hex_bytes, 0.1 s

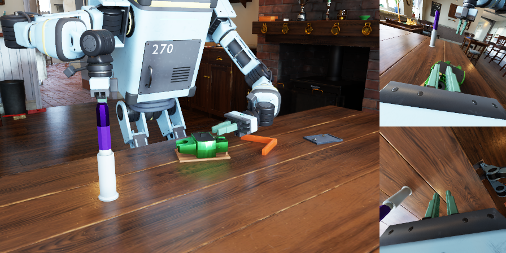R -243 252 960, 0 100 0, -16 0 99, 17. L 90 324 1085, -82 12 -56, -57 -1 82, 16. Base. Camera 405, 0 28 96, 100 0 0

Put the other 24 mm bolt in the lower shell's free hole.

800800800800800800D8D8378057BE80470E80AD9F800800800
